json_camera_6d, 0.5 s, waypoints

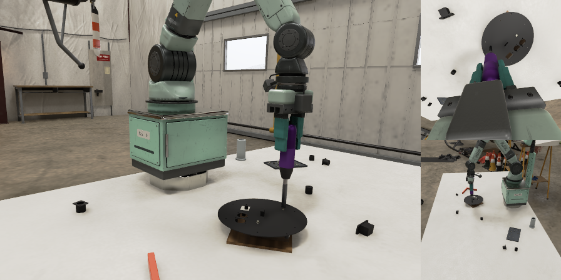R 175 10 691, -2 98 18, -84 8 -54, 34. Camera 1091, 2 -98 -19
{"arm": {"position": [0.175, 0.010, 0.691], "rotation": [0.547, 0.162, -0.821, -0.837, 0.082, -0.541], "gripper": 0.034}}

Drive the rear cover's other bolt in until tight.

{"arm": {"position": [0.175, 0.015, 0.693], "rotation": [0.547, 0.161, -0.821, -0.837, 0.082, -0.542], "gripper": 0.024}}
